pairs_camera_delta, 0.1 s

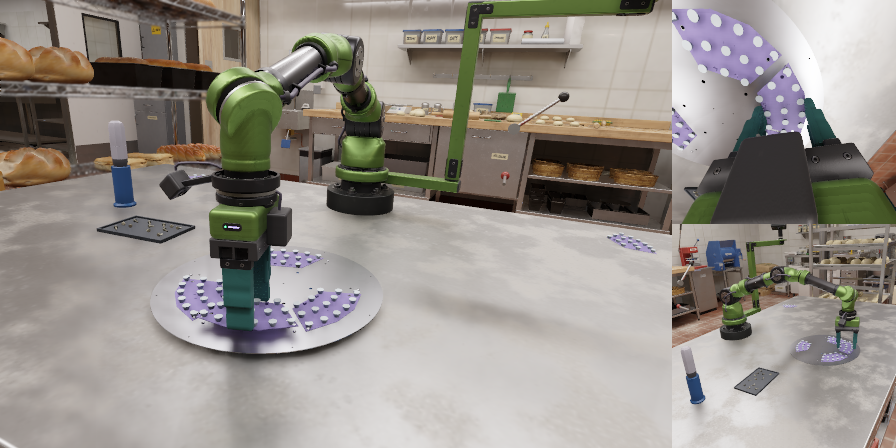R -100 92 458, -4 95 29, -9 29 -95, 56. Camera 263, 5 -95 -30

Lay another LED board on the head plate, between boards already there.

position x=+1 y=+6 z=+3 grip=-2
